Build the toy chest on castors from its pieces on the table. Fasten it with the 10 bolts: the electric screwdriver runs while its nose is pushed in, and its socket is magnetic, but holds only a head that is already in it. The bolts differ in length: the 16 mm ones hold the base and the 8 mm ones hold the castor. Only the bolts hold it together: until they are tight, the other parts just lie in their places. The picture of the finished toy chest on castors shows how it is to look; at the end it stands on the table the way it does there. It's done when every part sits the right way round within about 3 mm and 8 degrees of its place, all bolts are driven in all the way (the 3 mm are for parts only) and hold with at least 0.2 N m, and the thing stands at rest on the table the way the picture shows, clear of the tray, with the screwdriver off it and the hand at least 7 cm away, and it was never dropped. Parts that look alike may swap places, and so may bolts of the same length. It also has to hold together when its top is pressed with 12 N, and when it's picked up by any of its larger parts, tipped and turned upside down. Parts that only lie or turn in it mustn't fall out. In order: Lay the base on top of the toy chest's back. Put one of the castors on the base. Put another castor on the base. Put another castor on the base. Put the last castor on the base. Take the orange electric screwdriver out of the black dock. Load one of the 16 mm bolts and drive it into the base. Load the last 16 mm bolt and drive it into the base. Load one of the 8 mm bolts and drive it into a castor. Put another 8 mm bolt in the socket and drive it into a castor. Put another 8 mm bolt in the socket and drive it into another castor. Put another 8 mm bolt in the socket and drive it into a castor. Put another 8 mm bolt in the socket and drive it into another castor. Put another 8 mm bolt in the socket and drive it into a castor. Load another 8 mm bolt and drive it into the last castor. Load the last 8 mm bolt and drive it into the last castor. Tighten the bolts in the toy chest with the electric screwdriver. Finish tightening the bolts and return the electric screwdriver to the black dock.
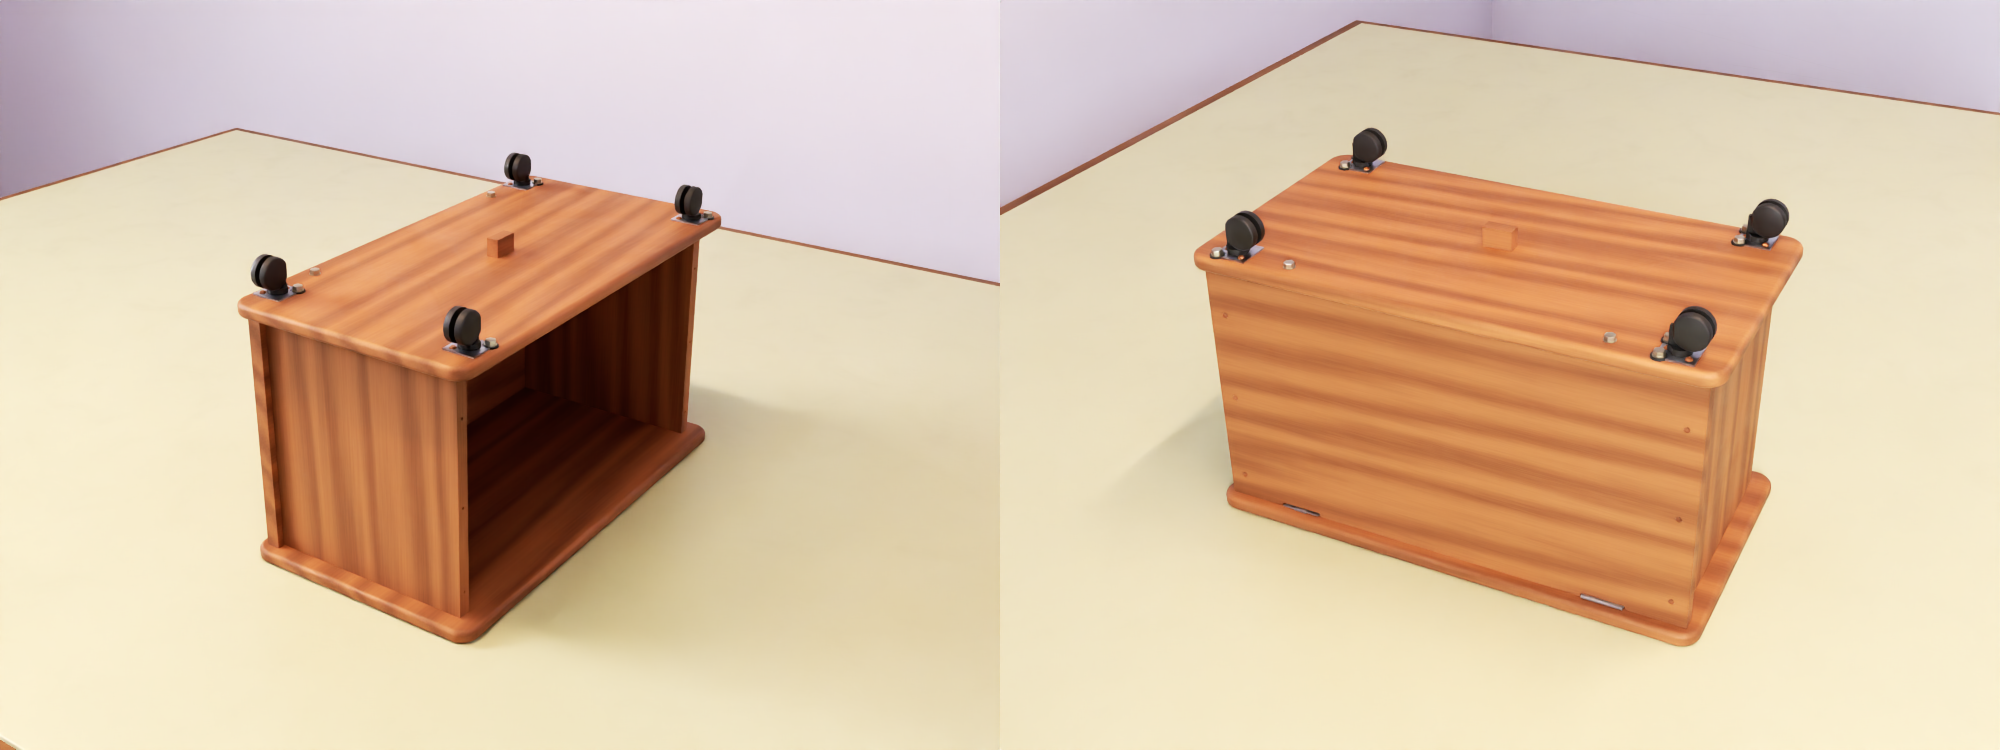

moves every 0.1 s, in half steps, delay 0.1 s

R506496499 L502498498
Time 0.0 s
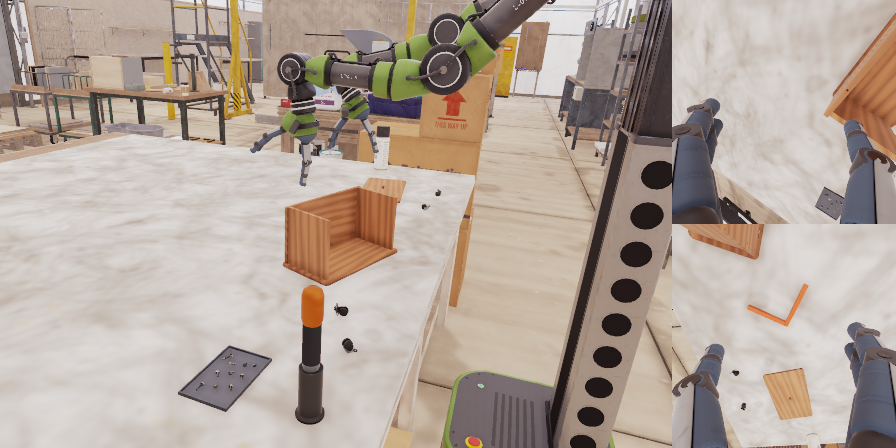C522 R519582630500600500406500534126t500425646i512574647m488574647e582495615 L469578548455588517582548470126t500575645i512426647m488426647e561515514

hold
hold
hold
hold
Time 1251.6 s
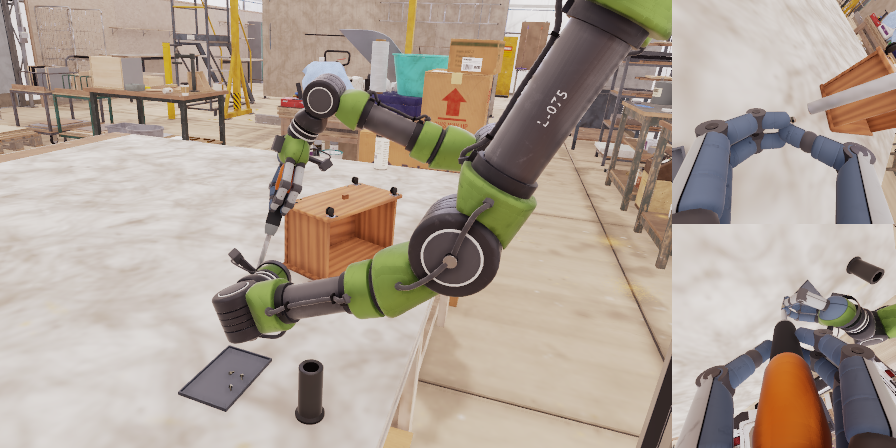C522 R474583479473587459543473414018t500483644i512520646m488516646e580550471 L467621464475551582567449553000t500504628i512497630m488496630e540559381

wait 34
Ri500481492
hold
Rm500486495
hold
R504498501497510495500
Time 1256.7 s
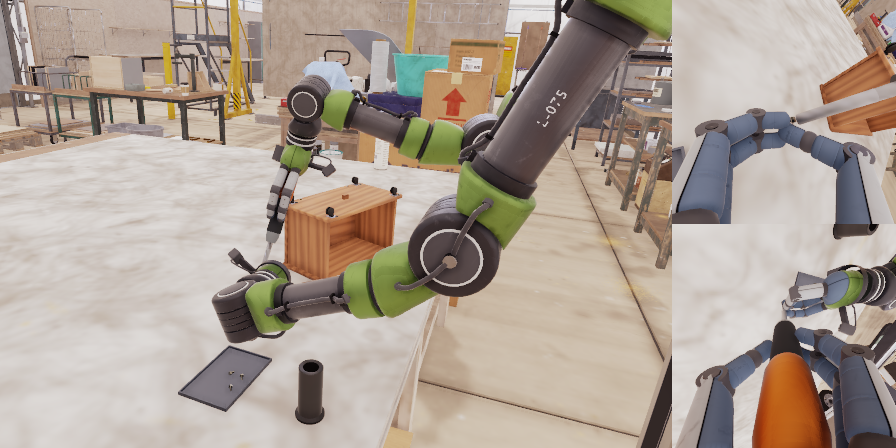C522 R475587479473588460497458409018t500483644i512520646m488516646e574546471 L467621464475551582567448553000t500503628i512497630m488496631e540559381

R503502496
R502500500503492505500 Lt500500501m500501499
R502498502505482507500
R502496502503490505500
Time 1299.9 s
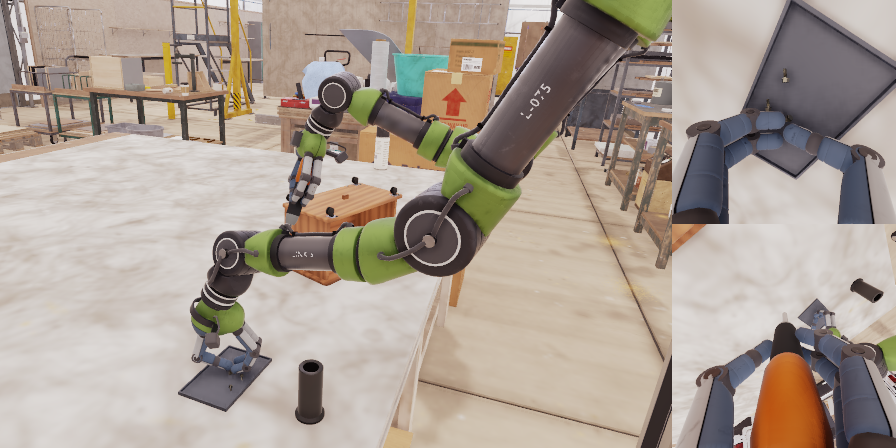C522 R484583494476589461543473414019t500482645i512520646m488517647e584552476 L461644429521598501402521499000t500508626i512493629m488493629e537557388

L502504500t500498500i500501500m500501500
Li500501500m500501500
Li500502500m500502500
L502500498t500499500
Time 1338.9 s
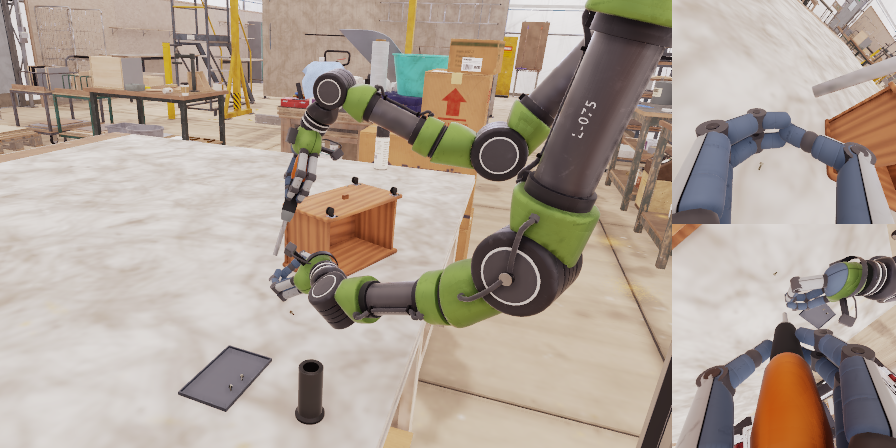C522 R480581496476589461543473414019t500482645i512520646m488517647e582550477 L477622479435543562543454577000t500505629i512497630m488496631e560564379

R433458522 L518516503465488450500t500511501i500488501m500490500
R433458520 L516514503465486450500m500491500
R434458514 L516514503467486451500t500502500i500498500m500497500
R435458500 L514518503463486448500t500506500i500494500m500493500
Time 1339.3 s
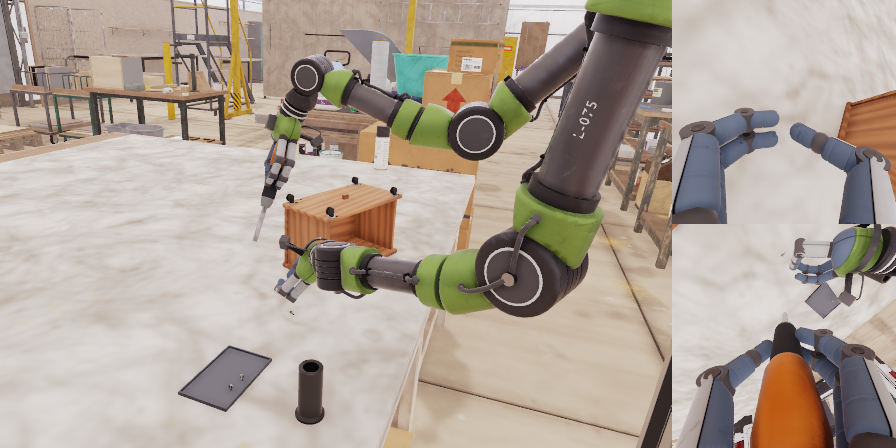C522 R468575499477589461543473414019t500482645i512520646m488517647e571542480 L480626479447571546526461589011t500515630i512486631m488487631e562564379

R434458483 L516522503458486441500
R452470462500500500500 L513526505454484434500t500506500i500494500m500494500
R489492439 L513532505447480429500
R521514433 L512538502450482433500
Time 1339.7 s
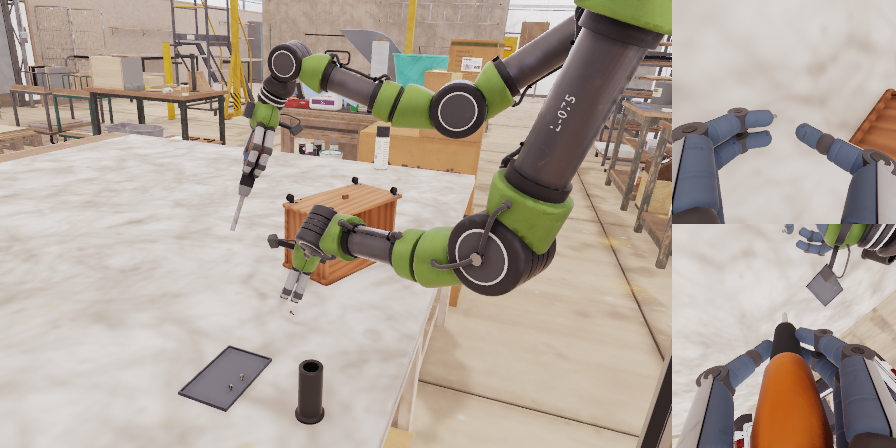C522 R458569496477589461543473414019t500482645i512520646m488517647e561532481 L483631480473594523508478597022t500520630i512481631m488481631e555562386

R533522443 L512546500463486450500
R527516465 L513546498477492471500
L509536498
L505522497
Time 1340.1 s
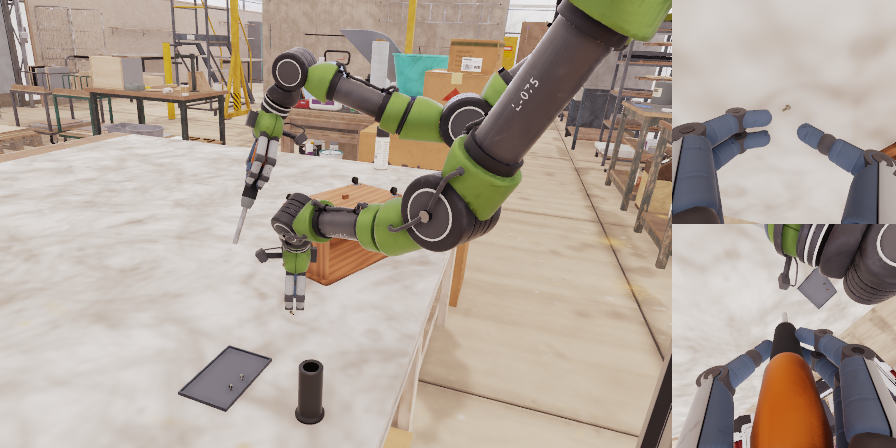C522 R462573487476589461543473414019t500482645i512520646m488517647e565537476 L485639480499600501497499600024t500521630i512480631m488480631e542555401

L502510498500500498500
hold
hold
hold
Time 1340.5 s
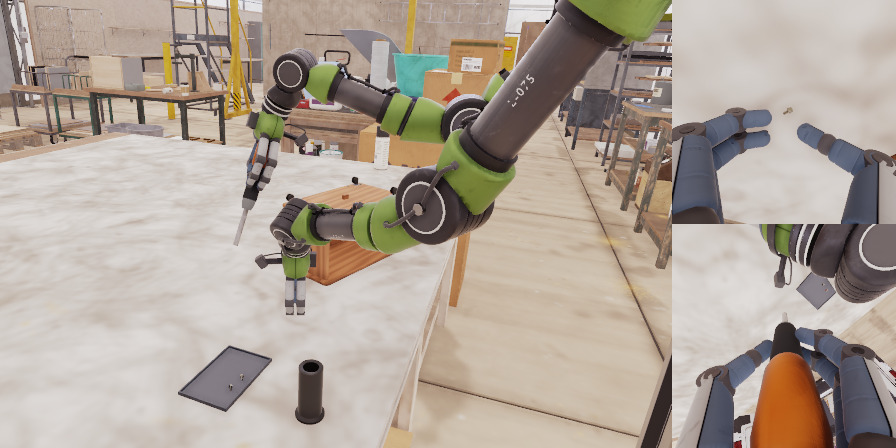C522 R462573487476589461543473414019t500482645i512520646m488517647e565538476 L485641480501600500497500600024t500521630i512480631m488480631e540553403

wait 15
Lt500496500i500504500m500504500
L502502498t500495500i500506500m500505500
L502506498500500502500t500495500m500505500
L500510498t500499499i500501499m500501499
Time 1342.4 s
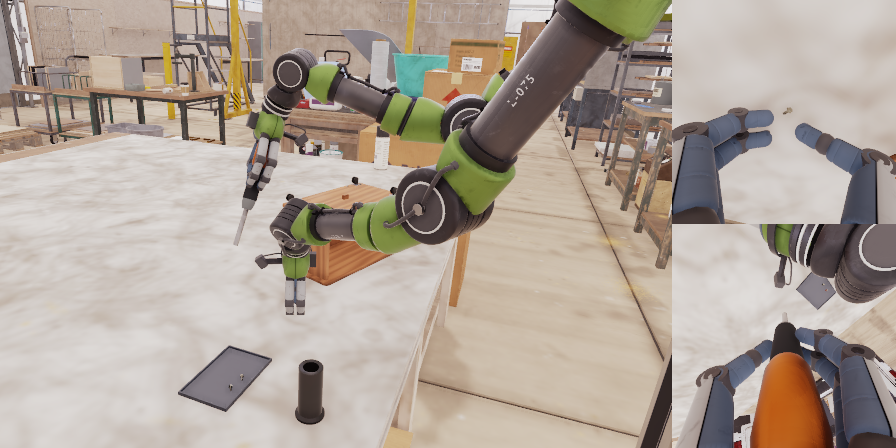C522 R462573487477589461543473414019t500482645i512520646m488517647e565538476 L485641480501600500497500600018t500518630i512483631m488483631e540553403

L500510500t500497499i500502499m500502499
L502510500t500495497i500504498m500504498
L504510501t500494497
L504508499t500496498i500504499m500503499
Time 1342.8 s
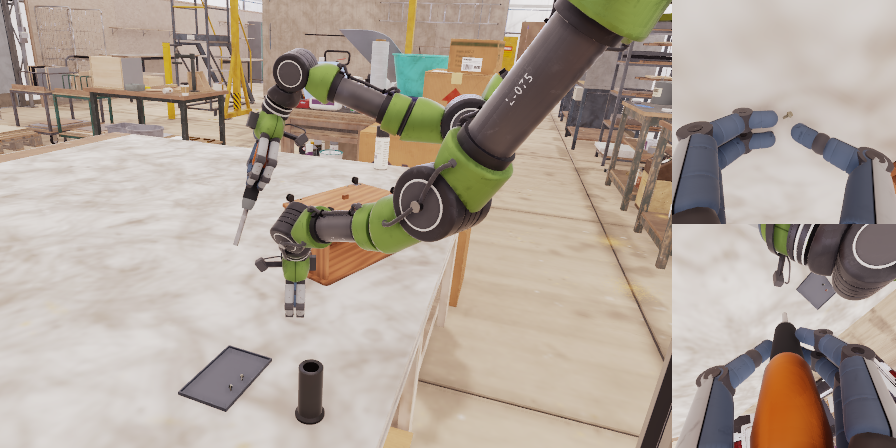C522 R462573487477589461543473414019t500482645i512520646m488517647e565538476 L485643480500600500497500600011t500514628i512486630m488486630e539552404

L504506499m500502500
L504506499t500503503i500498502m500499502
L504506501
L502504500
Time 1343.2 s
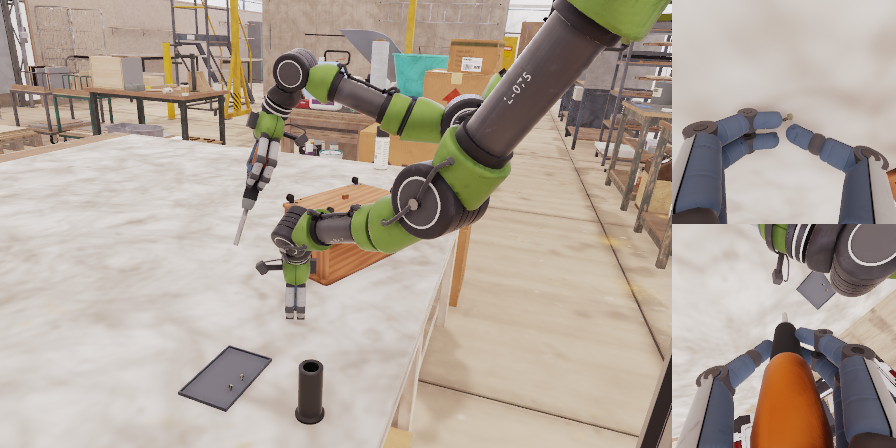C522 R462573487477589461543473414019t500482645i512520646m488517647e565538476 L485645480500600500497500600005t500511627i512490630m488488629e539552404

Li500499500
L502498498
L502496498t500502501
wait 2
L502498498
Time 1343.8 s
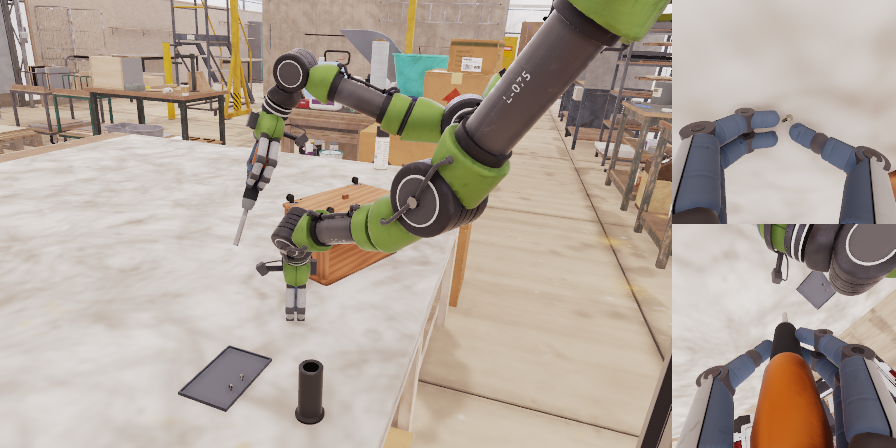C522 R462573487477589461543473414019t500482645i512520646m488517647e565538476 L485646480500600500497500600009t500514629i512487631m488487631e538552405

hold
Lt500501501
hold
L500498498
hold
L500500498t500498499i500502499m500502499
Lt500496498i500503499m500503499
Lt500495497i500504498m500504498
Lt500495498
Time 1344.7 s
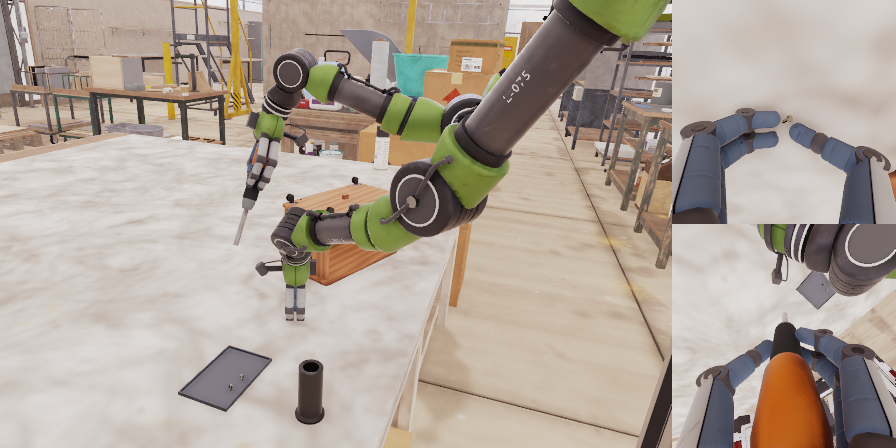C522 R462573487477589461543473414019t500482645i512520646m488517647e565538476 L485646480500600500497500600007t500513629i512489630m488489630e538551405

L500498498i500503499m500503499
hold
L502500498t500498500i500502500m500502500
Lt500500501i500501501
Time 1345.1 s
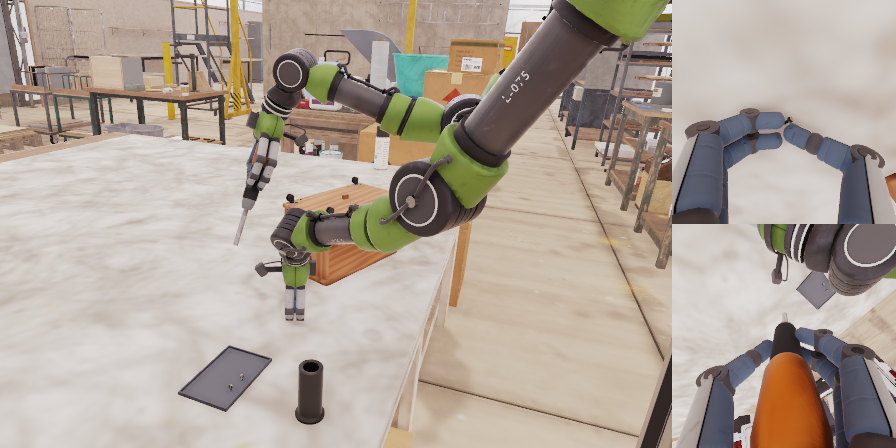C522 R462573487477589461543473414019t500482645i512520646m488517647e565538476 L485646480500600500497500600000t500508627i512492629m488492629e538551405

L502500498t500499500i500502500m500502500
L502502498t500498500m500502500
hold
Lt500498500i500502500m500502500
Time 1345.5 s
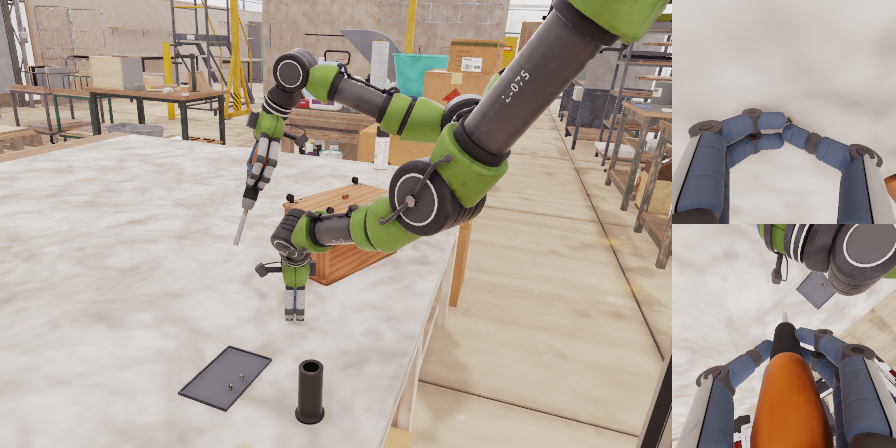C522 R462573487477589461543473414019t500482645i512520646m488517647e565538476 L485646480500600500497500600000t500507627i512494629m488494629e538551405

hold
Li500502500m500502500
Lt500498500
Lt500500501m500501500
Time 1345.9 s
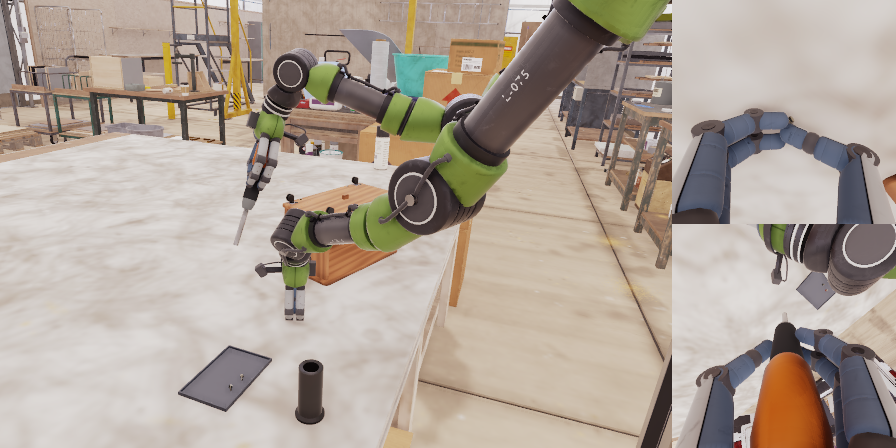C522 R462573487476589461543473414019t500482645i512520646m488517647e565538476 L484646480500600500497500600000t500505626i512495629m488495629e538551405

L504500499
hold
hold
hold
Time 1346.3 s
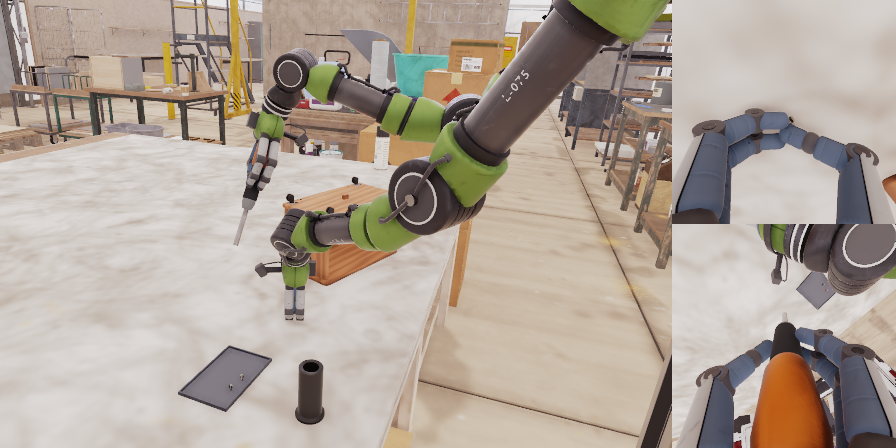C522 R462573487477589461543473414019t500482645i512520646m488517647e565538476 L484646480500600500497500600000t500505627i512496629m488495629e538551405

hold
L503494496
L503486496
L503480496
L502474498t500499500i500501500m500502500
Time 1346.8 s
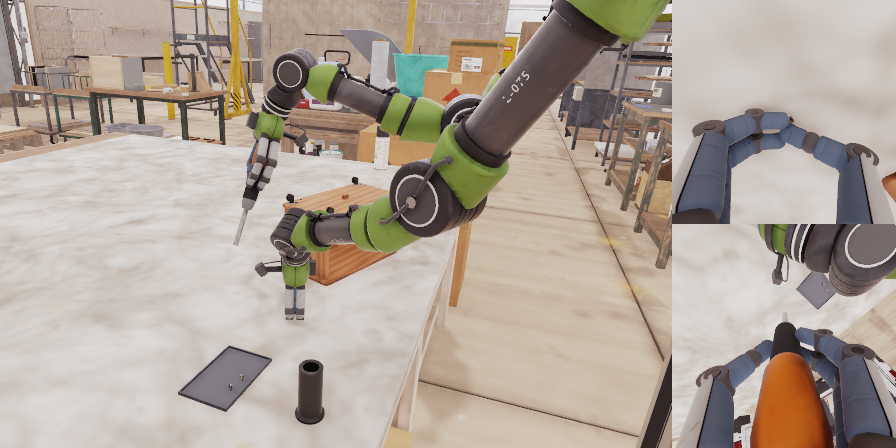C522 R462573487477589461543473414019t500482645i512520646m488517647e565538476 L484645480500600500497500600000t500505627i512496629m488495629e538551405

L504472499t500498499
L502470500t500497499i500502499m500503499
L502476500
Lt500499500i500502500
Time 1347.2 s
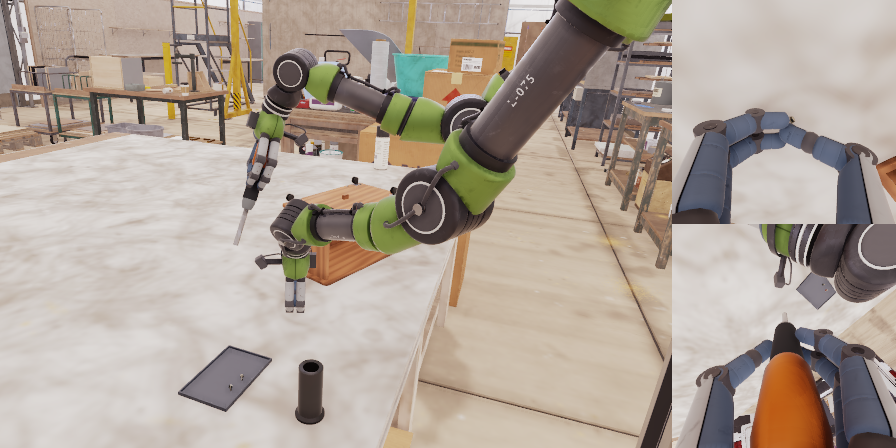C522 R462573487477589461543473414019t500482645i512520646m488517647e565538476 L485641480500600500497500600000t500504627i512496629m488496630e540553403

Li500501500m500502500
hold
Li500501499
Lt500499500m500502499
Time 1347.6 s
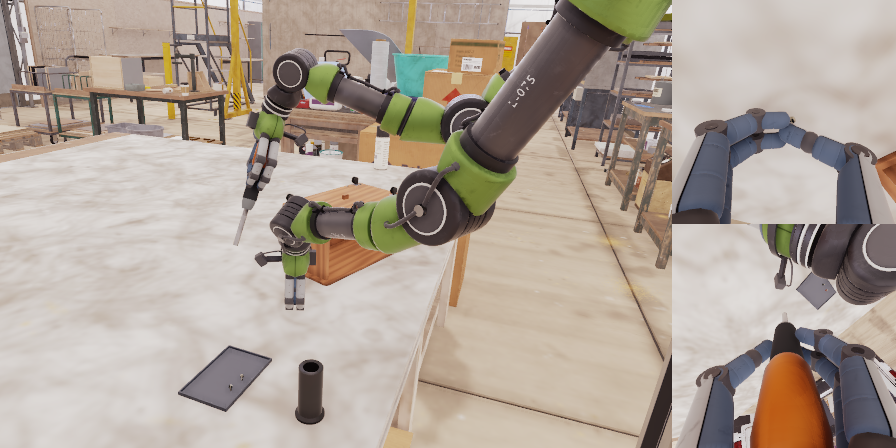C522 R462573487477589461543473414019t500482645i512520646m488517647e565538476 L484640480500600500497500600000t500504628i512497630m488496630e540553402

hold
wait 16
L502494500
L502490500
L508480489507504507500
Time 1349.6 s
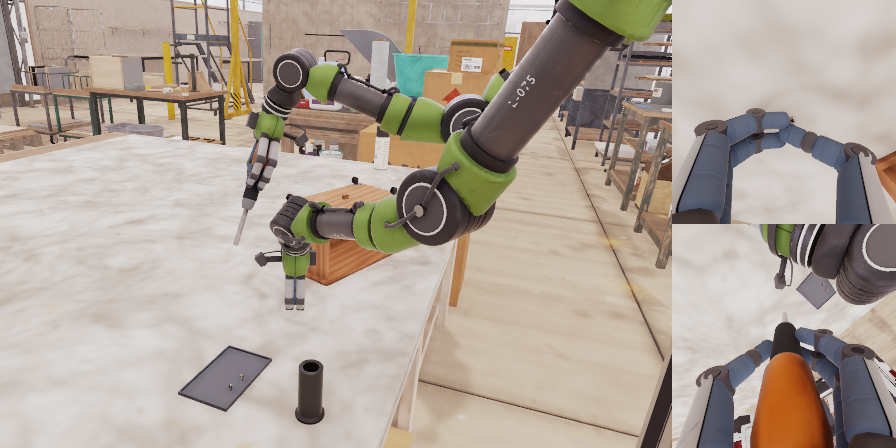C522 R462573487477589461543473414019t500482645i512520646m488517647e565538476 L485640480500600500497500600000t500504628i512497630m488496630e540553402

L517468463520510522500
L522454441534518537500
L509442431547526550500
L488434435556530558500
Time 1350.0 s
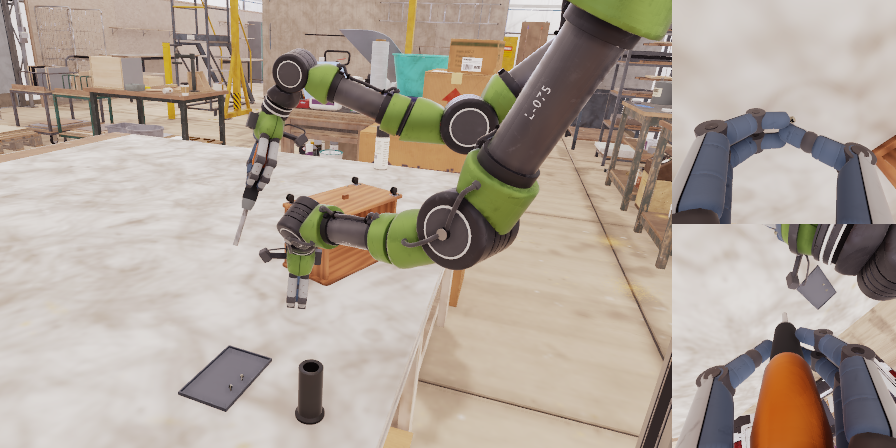C522 R462573487477589460543473414019t500482645i512520646m488517647e565538476 L486636476490599510502491600000t500504628i512497630m488496630e549560392

L459436447559532562500
L432438464559532562500i500502499
L406442482558530560500
L387446496554528557500t500498499
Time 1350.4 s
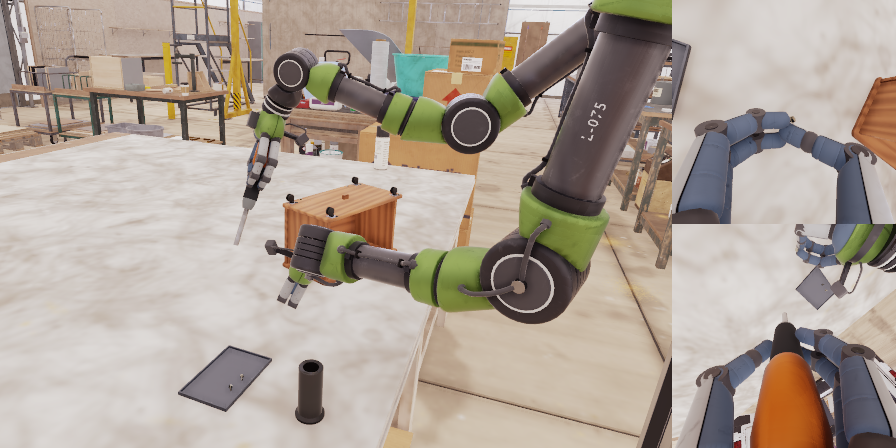C522 R462573487476589461543473414019t500482645i512520646m488517647e565538476 L481625467465582545528464589000t500504628i512497630m488496630e562565376

L374448508549524550500
L383452516541520543500
L413454518529514530500m500503499
L452460517519508520500
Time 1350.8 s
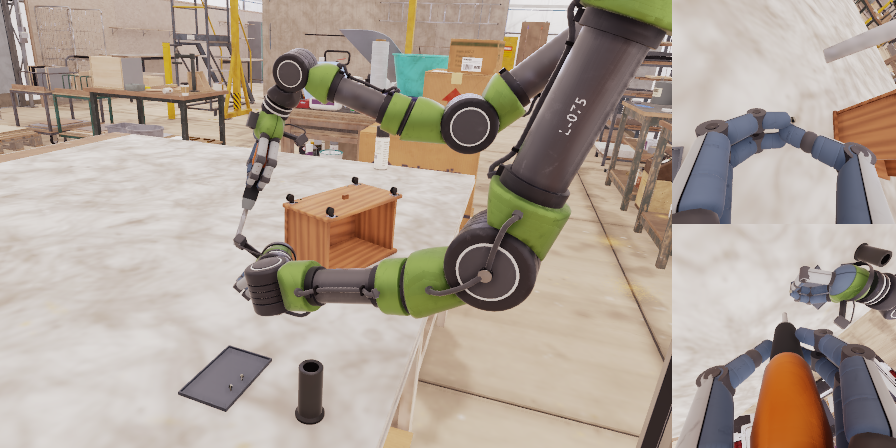C522 R462573487476589461543473414019t500482645i512520646m488517647e565538476 L460616469454552572553452570000t500504628i512497630m488496630e548562380

L483470515
L500480510
hold
hold
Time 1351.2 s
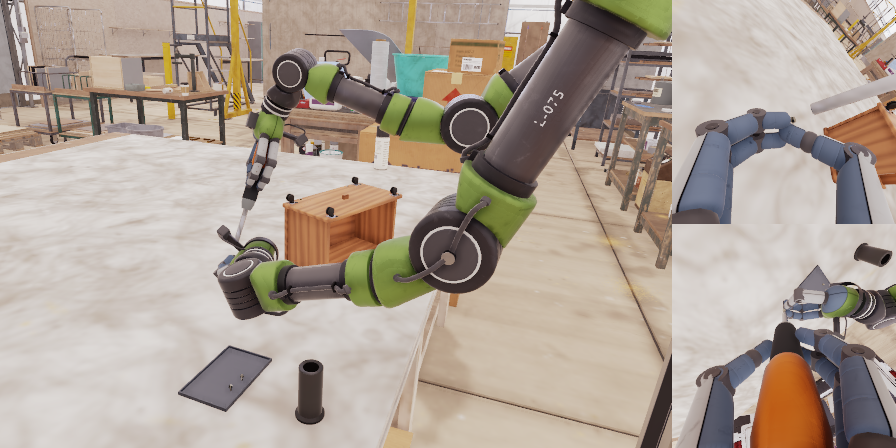C522 R462573487477589461543473414019t500482645i512520646m488517647e565538476 L454611471452542577560451564000t500504628i512497630m488496631e541559383

hold
hold
hold
hold
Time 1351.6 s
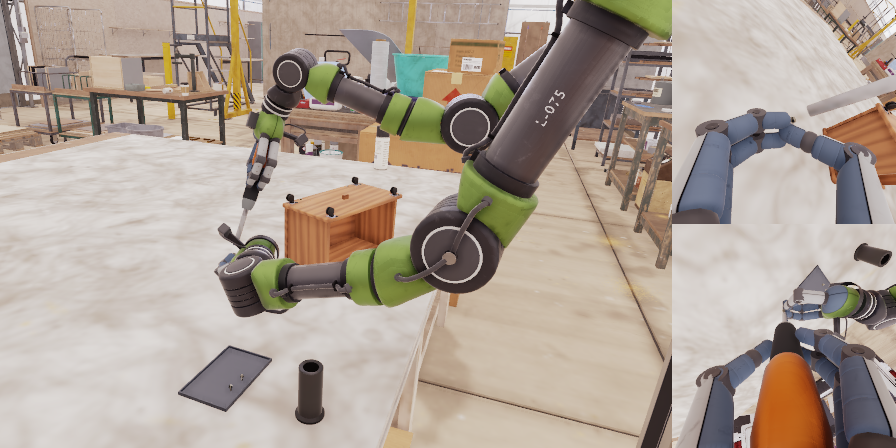C522 R462573487477589461543473414019t500482645i512520646m488517647e565538476 L454610472452542577559451564000t500504628i512497630m488496631e541559383

hold
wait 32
R504498499502496502500
R504504499503488505500
R504508499505482507500
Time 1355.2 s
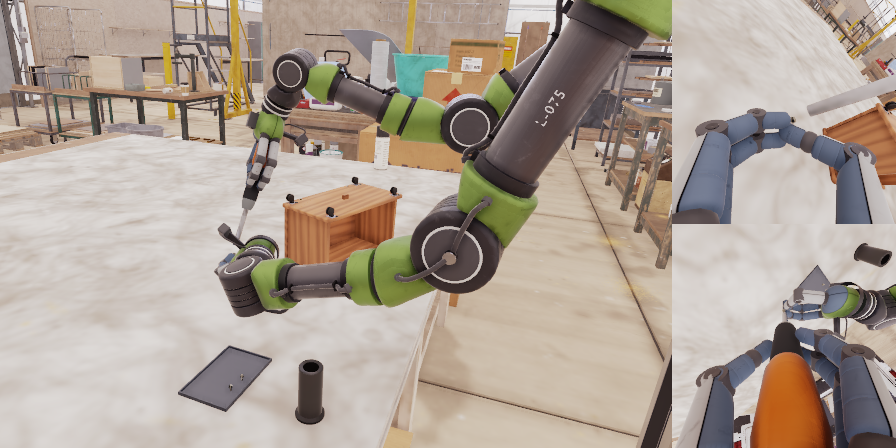C522 R462573487476589461543473414019t500482645i512520646m488517647e565538476 L454610472452542577559451564000t500504628i512497630m488496631e541559383

R504510499506480509500
R502508498504484509500
R503508496 L502496498
R503506496
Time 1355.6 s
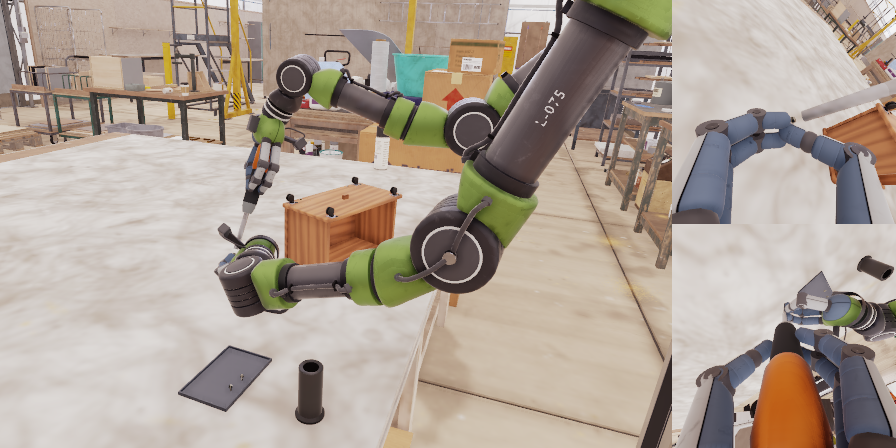C522 R462575487477589461553478418019t500482645i512520646m488517647e567540475 L454610472452542577559451564000t500504628i512497630m488496631e541559383

R503504496
R501502496
Ri500482493
R502500500502494502500
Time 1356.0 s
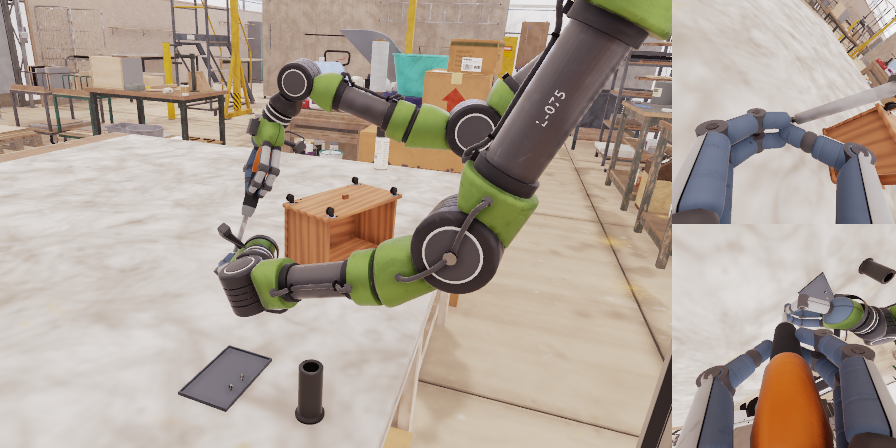C522 R462576486477589461554479419019t500482645i512520646m488517647e568540475 L454610472452542577559451564000t500504628i512497630m488496631e541559383

R502498502505484507500
R502498502503488505500
R502496500498506498500 Lt500499500i500501500m500501499
R502494498494522491500 Lm500502499
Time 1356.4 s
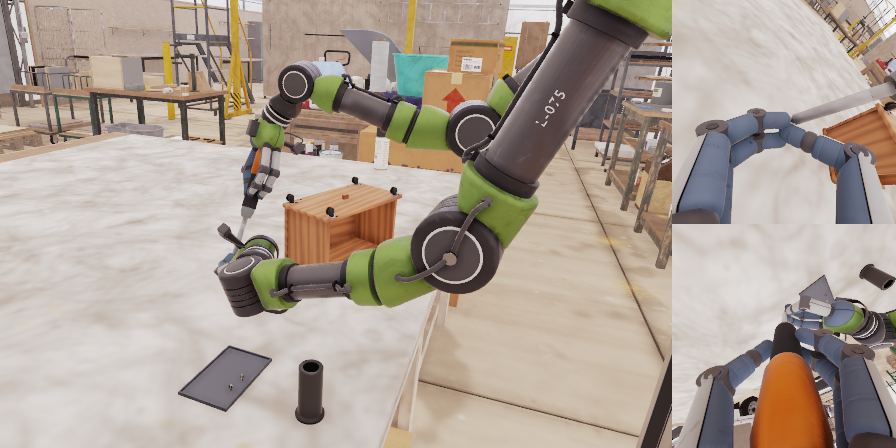C522 R461577486477589461560481422019t500482645i512520646m488517647e568540475 L454610472452542577559451564000t500504628i512497630m488496631e541559383

R505496497492530488500
R507498497495518493500 Li500501499
R508500500502496502500 Lt500498499i500502499m500503499
R506498501506476509500
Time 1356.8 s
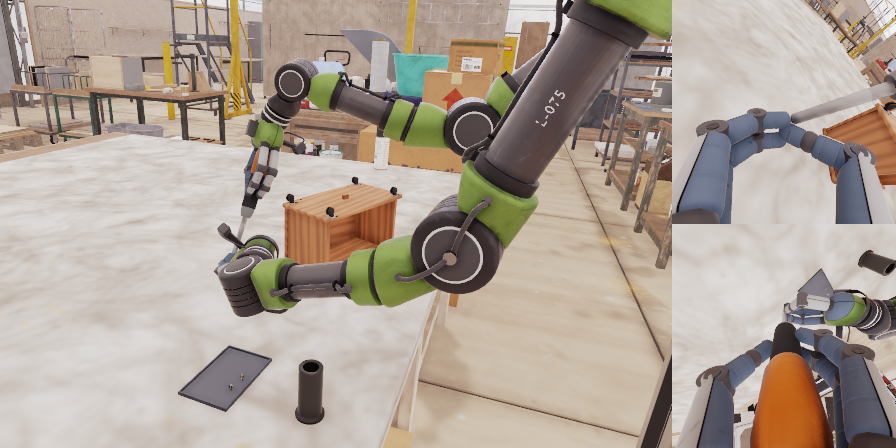C522 R462577486476589460548475416019t500482645i512520646m488517647e567539475 L454610472452542577559451564000t500504628i512497630m488496631e541559383

R502498502509466514500
R500498502506480509500 Lm500503498
R502498500500504498500 Lt500500501i500499499m500501499
R502498498496520491500
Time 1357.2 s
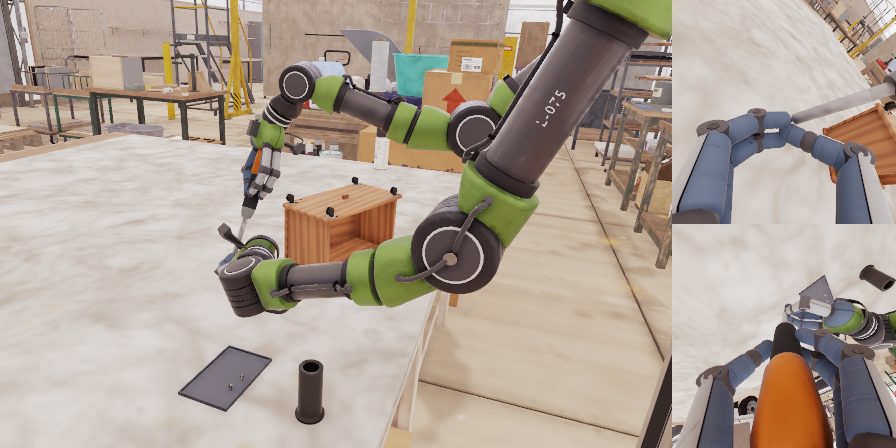C522 R462577486476589461561482423019t500482645i512520646m488517647e569541475 L454610472452542577559451564000t500504628i512497631m488496631e541559383

R502498498494522491500 Li500500499
R502498498497514493500 Lt500499500
Lt500499499i500502499
R504496501500502498500
